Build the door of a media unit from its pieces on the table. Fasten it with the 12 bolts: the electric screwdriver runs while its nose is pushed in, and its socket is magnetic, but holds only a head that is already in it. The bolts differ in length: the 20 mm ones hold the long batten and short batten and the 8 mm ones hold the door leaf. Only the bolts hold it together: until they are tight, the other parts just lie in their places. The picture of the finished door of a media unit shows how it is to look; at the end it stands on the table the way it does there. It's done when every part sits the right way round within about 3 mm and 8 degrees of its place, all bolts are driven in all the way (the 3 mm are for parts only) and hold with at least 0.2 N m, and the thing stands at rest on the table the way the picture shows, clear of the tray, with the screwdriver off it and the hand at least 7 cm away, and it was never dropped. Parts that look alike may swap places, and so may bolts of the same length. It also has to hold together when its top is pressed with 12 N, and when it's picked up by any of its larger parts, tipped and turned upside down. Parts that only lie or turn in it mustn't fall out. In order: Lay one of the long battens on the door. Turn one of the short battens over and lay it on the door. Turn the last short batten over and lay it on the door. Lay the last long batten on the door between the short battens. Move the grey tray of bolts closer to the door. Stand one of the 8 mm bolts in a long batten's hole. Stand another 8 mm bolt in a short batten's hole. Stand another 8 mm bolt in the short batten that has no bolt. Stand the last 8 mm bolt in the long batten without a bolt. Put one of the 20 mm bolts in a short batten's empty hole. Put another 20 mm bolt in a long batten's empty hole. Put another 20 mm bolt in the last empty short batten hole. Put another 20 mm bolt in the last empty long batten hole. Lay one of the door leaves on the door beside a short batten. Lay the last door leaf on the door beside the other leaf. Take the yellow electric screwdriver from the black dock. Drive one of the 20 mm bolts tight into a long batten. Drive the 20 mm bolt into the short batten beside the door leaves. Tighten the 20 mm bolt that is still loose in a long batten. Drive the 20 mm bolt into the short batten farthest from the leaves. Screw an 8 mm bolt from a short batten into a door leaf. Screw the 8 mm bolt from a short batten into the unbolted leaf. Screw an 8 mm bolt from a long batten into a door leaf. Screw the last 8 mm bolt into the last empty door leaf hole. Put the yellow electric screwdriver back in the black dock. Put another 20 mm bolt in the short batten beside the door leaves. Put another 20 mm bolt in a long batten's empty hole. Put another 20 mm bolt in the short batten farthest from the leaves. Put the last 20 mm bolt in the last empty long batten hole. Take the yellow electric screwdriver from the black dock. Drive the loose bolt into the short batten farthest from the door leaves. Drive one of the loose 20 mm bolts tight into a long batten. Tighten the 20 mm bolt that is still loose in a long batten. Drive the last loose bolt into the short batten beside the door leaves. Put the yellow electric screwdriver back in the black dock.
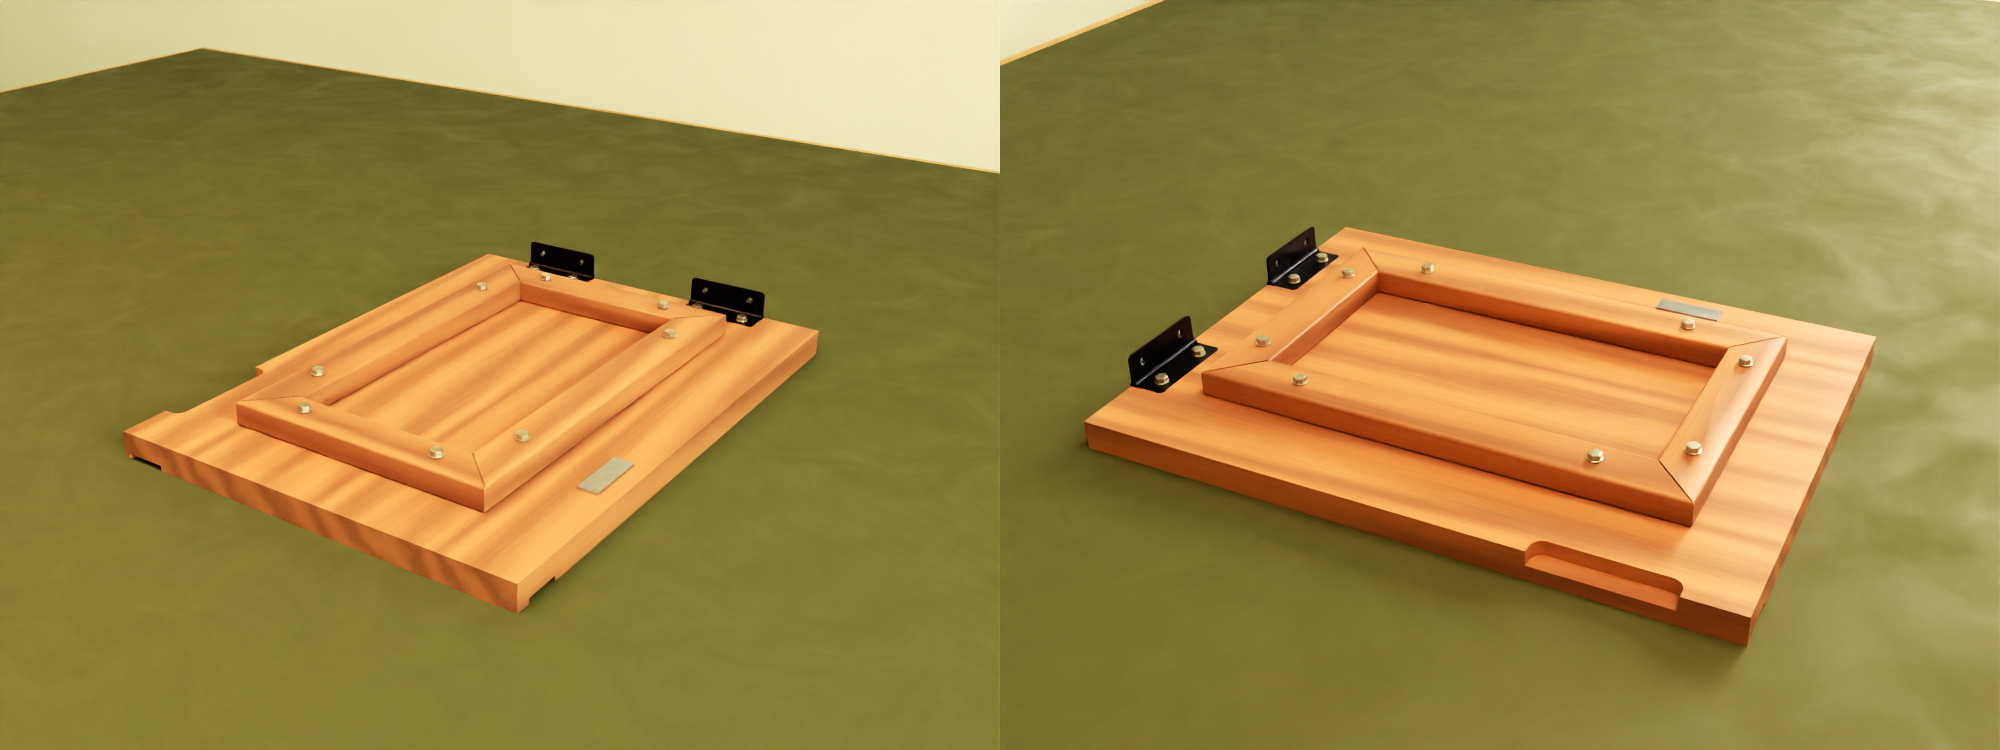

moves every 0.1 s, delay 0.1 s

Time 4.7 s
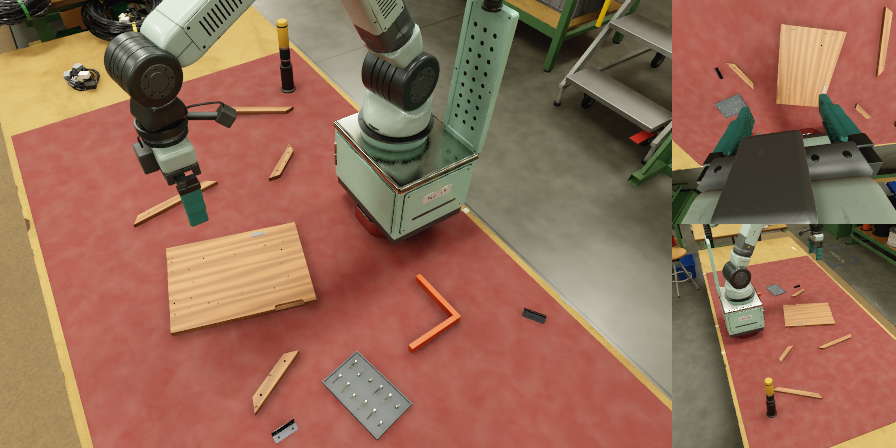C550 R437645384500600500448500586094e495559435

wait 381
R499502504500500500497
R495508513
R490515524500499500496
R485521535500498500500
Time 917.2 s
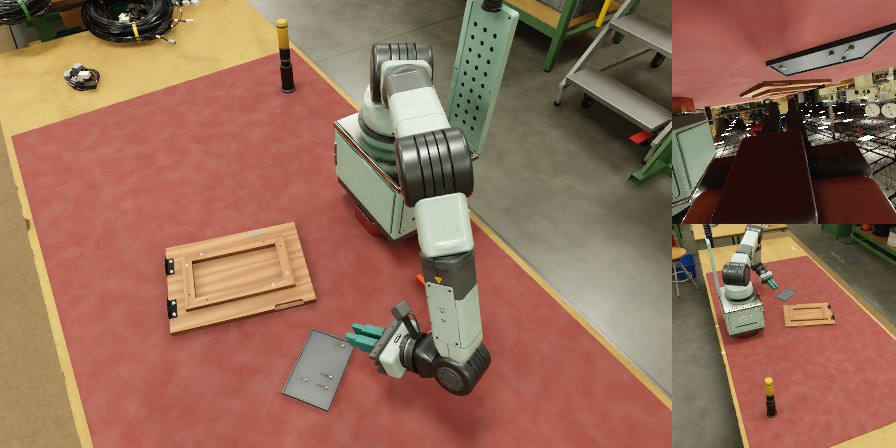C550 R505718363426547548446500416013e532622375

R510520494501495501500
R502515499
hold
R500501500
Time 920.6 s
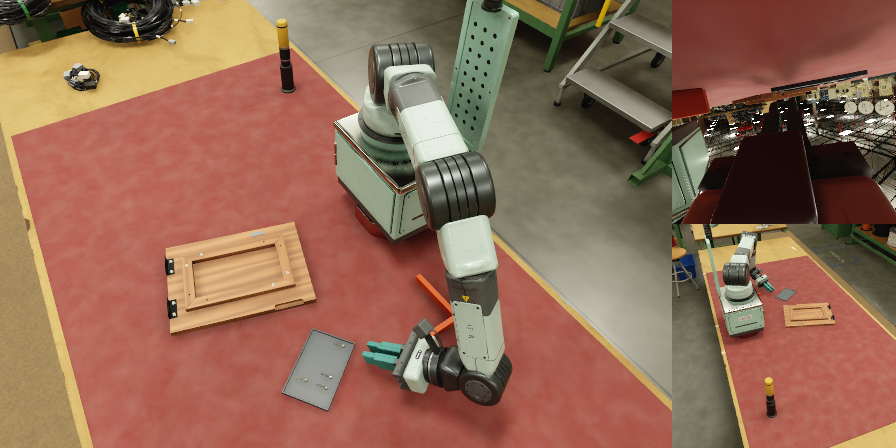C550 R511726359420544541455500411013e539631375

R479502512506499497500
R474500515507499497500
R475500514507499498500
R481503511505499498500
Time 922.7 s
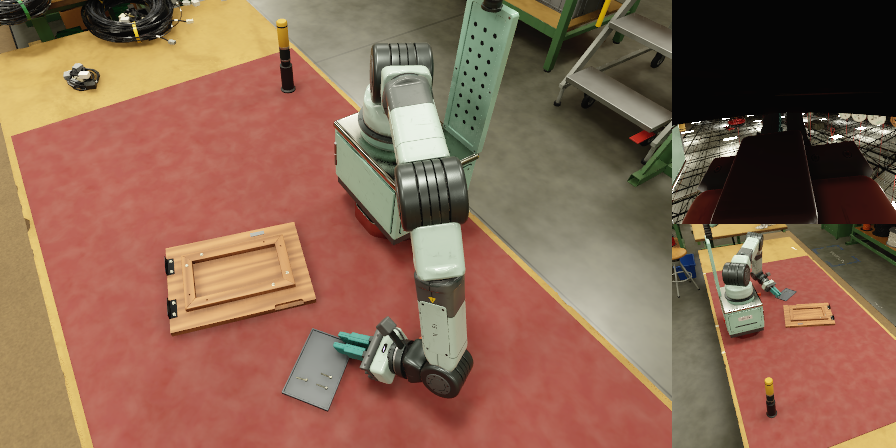C550 R497730366421542544457514411013e531632374

R500501499500500500496
R499501498
R499501498
hold
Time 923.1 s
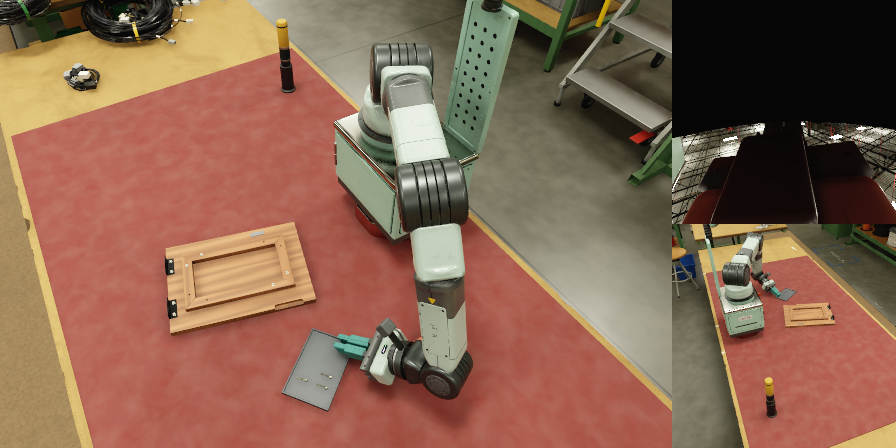C550 R497730366421542544457514411008e531632374

R500501500498500500500
R501501500494500502500
R501501501492500503500
R500501501491500503500
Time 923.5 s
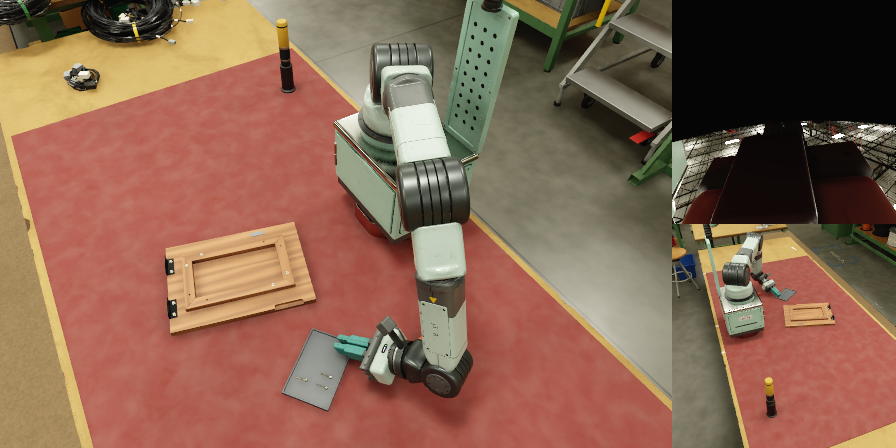C550 R497731366420543541457507410008e532631374

R500501500493500502500
R500501500
hold
R500501500
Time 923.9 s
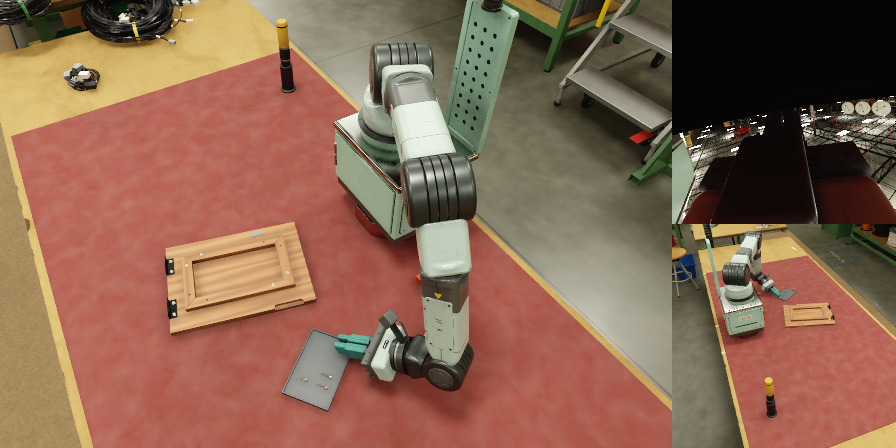C550 R497731366419544539457500410008e533630374

R500501500500500500492
hold
hold
hold
hold
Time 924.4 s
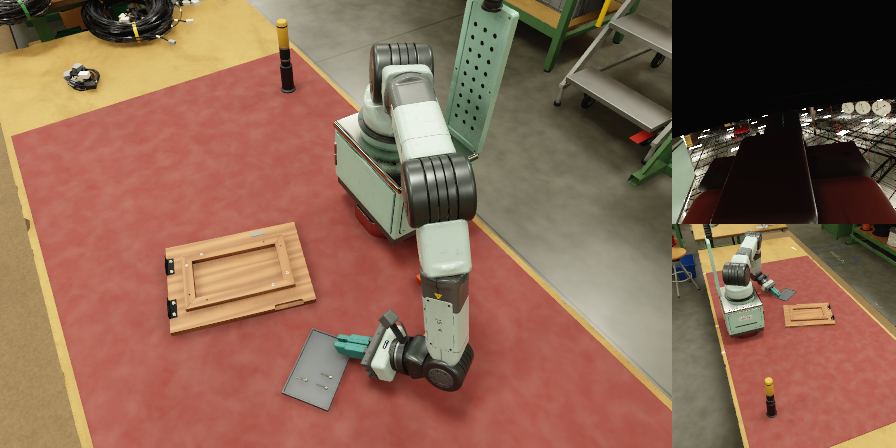C550 R497731366419544539457500410006e533630374

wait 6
Re522499502
hold
hold
R500501500
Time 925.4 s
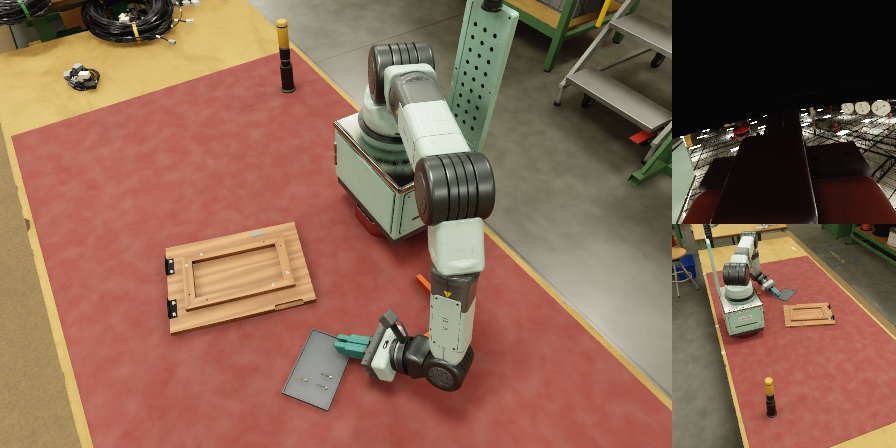C550 R497731366419544539457500410006e539630375

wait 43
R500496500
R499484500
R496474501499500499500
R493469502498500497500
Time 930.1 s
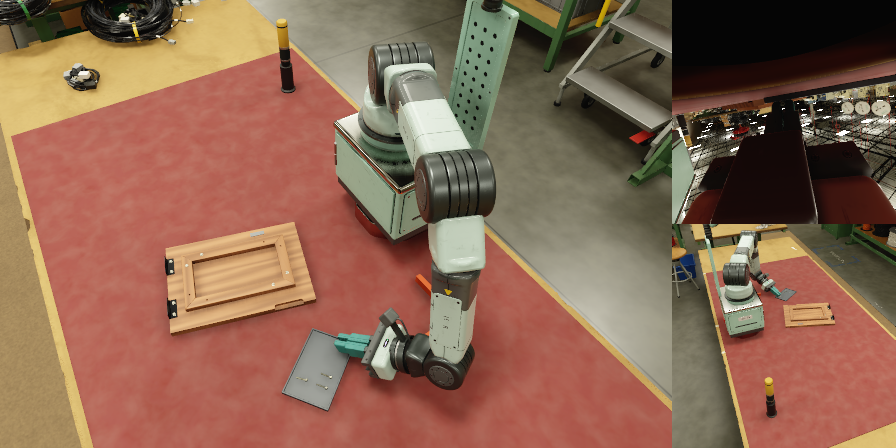C550 R497727366419544538457500410006e538624375

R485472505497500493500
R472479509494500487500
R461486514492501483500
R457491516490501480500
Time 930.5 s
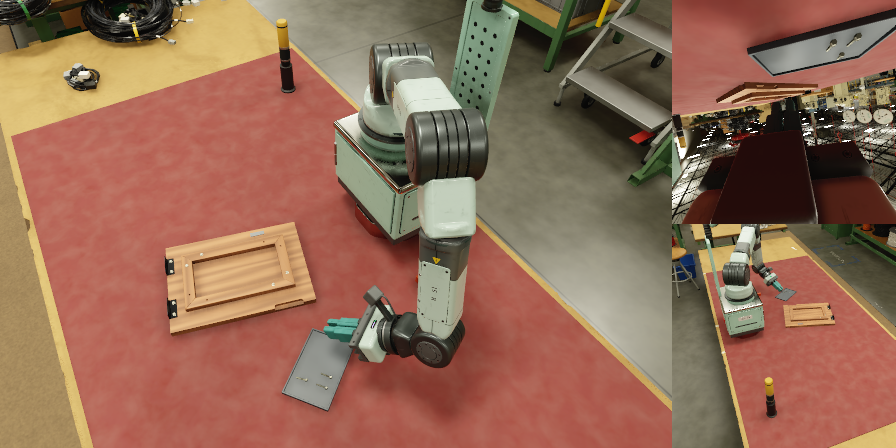C550 R488716368426557535457500409007e526605380

R456494516490500479500
R455496515490500478500
R453496515489500478500
R452496515489500478500
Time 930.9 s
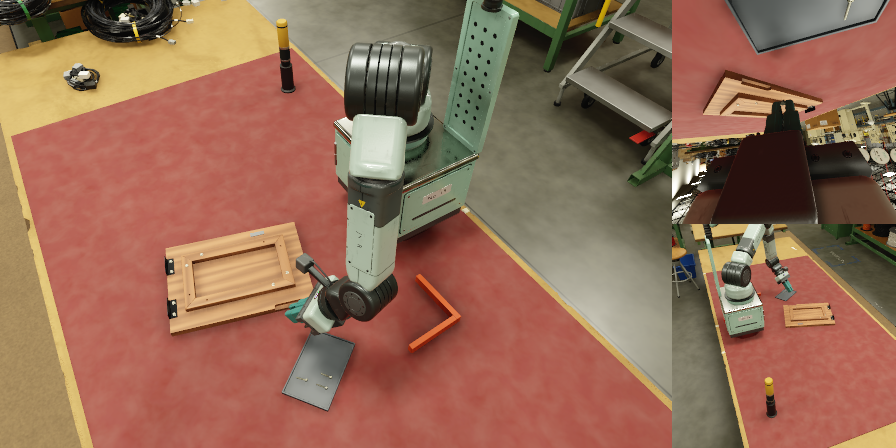C550 R469714375447581525457500410006e503589393

R452497516489500478500
R454501516490500479500
R454505517489500479500
R455507517489500479500e433513560
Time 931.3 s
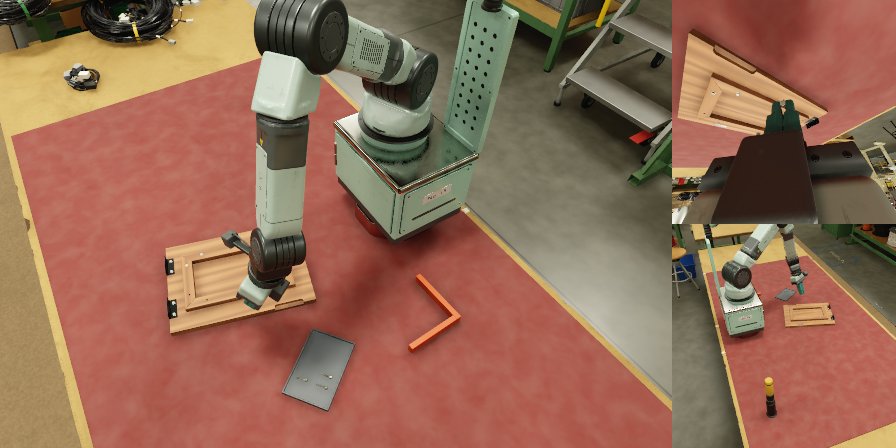C550 R450714381475596512457500410006e475586414

R454507517489500478500e437522564
R455508516489500478500
R456508516489500478500
R458508515489500479500
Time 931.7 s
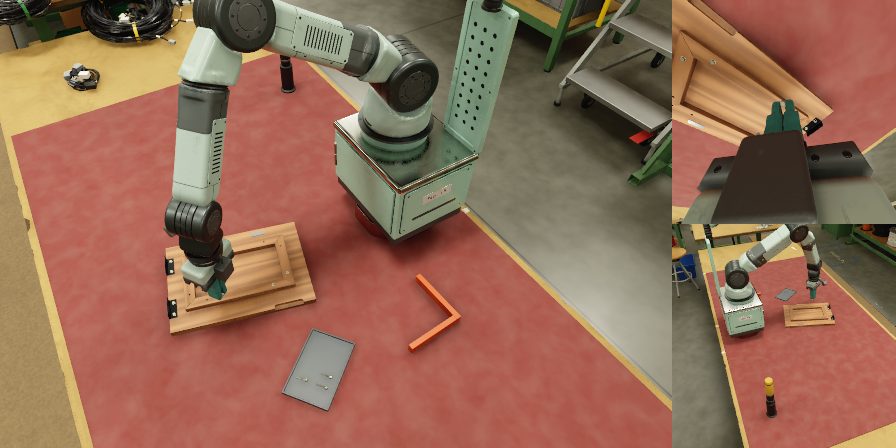C550 R433716387502600499457500410006e455594434

R464509512491500482500
R477512507494500489500
R490512502497499496500
R497508501
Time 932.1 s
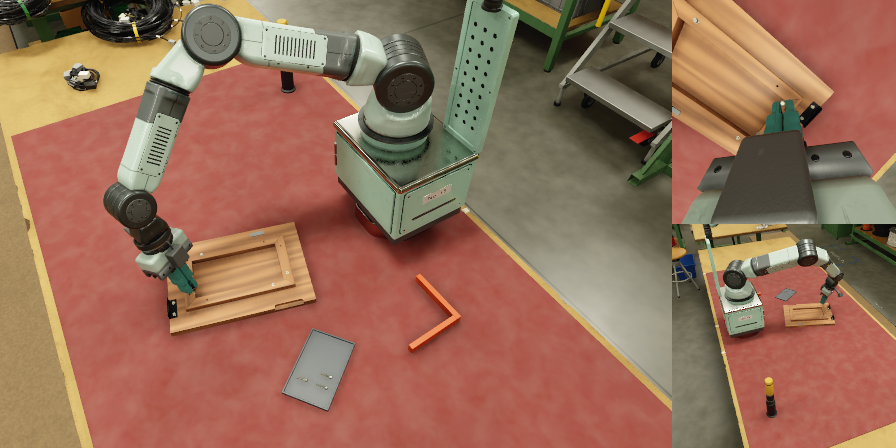C550 R418721392527595486457499410006e441615452

R499503500500500500500
R500500500
hold
hold
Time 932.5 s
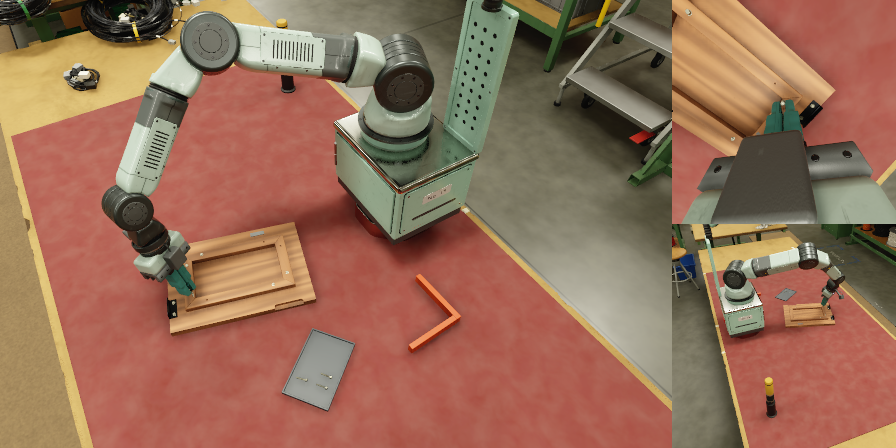C550 R418722392527595486457499410006e441616452

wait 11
R499500501
R495501504
R493502507
R492502507
R494502505
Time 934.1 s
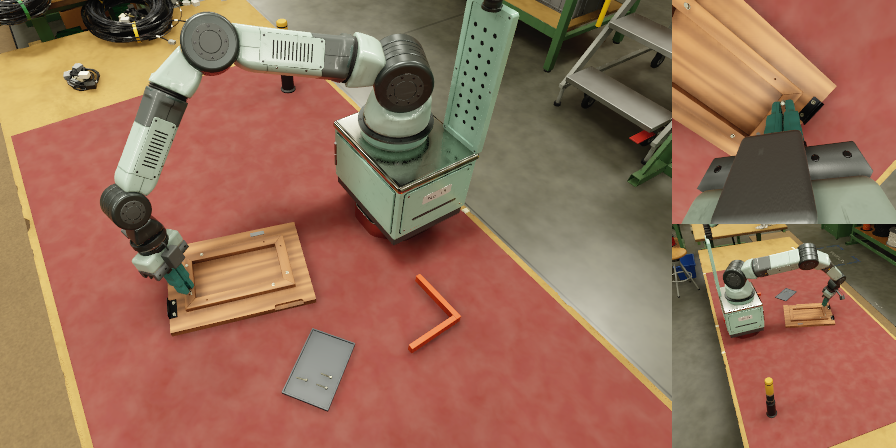C550 R416722394527595486457499410006e440617453

R497501503
hold
hold
hold
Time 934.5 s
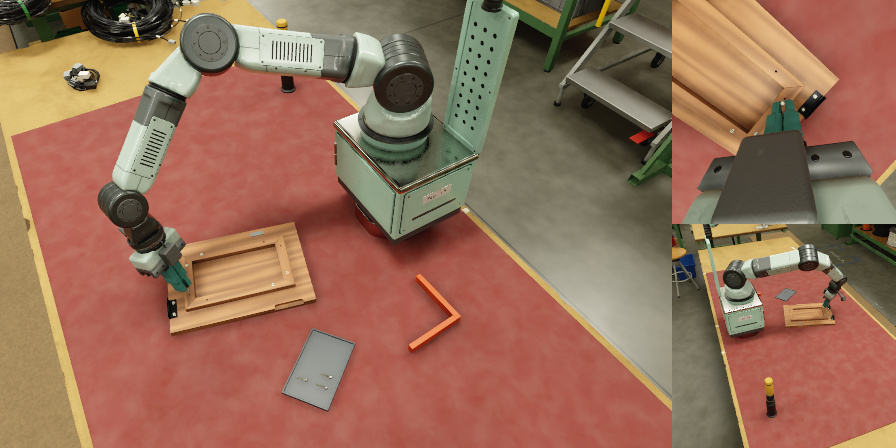C550 R415723395527595486457499410006e440617453

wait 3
R500501499
R500501498
R500502498
hold
R500502500
